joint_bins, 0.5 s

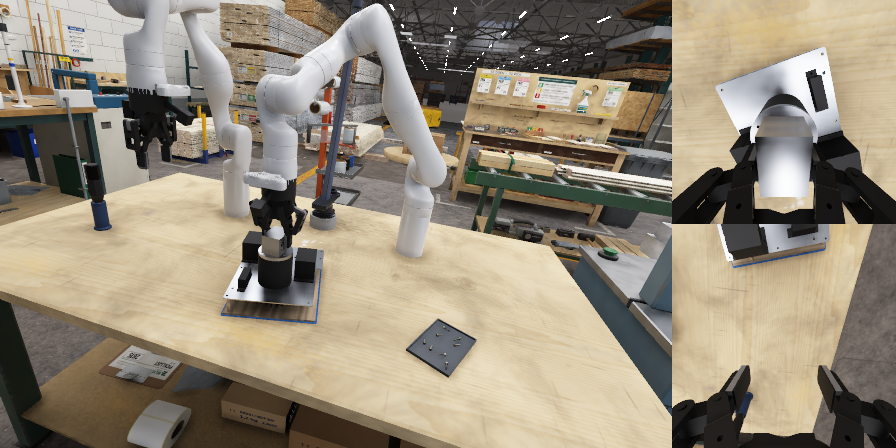R joints -7 21 -23 84 8 77 80, 499 -262 301, 0 0 -100, 99 12 0, 73. L joints 54 37 30 87 -20 62 -17, 472 33 159, 0 0 -100, -4 -100 0, 44. Camera 1110 328 501, -89 -22 -39, -28 95 10

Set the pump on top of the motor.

128 128 128 128 128 128 128 219 128 128 128 128 128 128 128 175
